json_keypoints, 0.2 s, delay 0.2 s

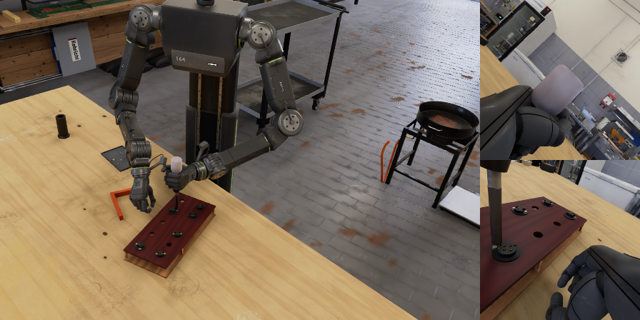R 499 -34 784, -1 37 -93, 100 0 -1, 2, tips 15 29 90, 15 50 92, 6 37 63, -8 33 56, -18 32 50. L 517 4 961, 26 -96 7, -96 -27 -12, 0, tips 30 -53 86, 17 -30 59, 4 -29 58, -7 -25 55, -18 -25 53. Base. Camera 1541 431 1787, -81 -14 -57, -22 97 8
{"right": {"points": [499.4, -78.9, 894.9, 487.8, -34.2, 783.6, 509.8, -34.2, 783.5], "thumb": [14.6, 28.9, 90.4], "index": [15.3, 50.4, 91.5], "middle": [5.5, 36.7, 62.6], "ring": [-8.5, 33.5, 55.5], "little": [-18.3, 32.5, 49.8]}, "left": {"points": [485.9, 120.0, 953.4, 507.9, 1.8, 960.1, 527.0, 7.2, 962.4], "thumb": [29.5, -53.2, 86.5], "index": [16.7, -30.3, 58.6], "middle": [4.5, -28.8, 58.5], "ring": [-7.5, -25.4, 55.4], "little": [-17.8, -24.7, 53.3]}, "base": [0.0, 0.0, 0.000]}

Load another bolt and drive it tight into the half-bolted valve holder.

{"right": {"points": [499.1, -78.9, 894.9, 487.7, -34.2, 783.6, 509.7, -34.2, 783.5], "thumb": [14.1, 28.4, 89.7], "index": [15.3, 50.3, 91.5], "middle": [4.7, 36.8, 62.4], "little": [-18.2, 32.4, 49.7]}, "left": {"points": [484.6, 118.7, 969.7, 506.5, 0.5, 975.8, 525.6, 5.8, 978.2], "thumb": [28.2, -56.0, 85.0], "index": [18.3, -39.4, 46.7], "middle": [3.6, -37.0, 47.7], "ring": [-8.5, -34.5, 43.5], "little": [-18.8, -32.7, 38.3]}, "base": [0.1, -0.1, 0.000]}
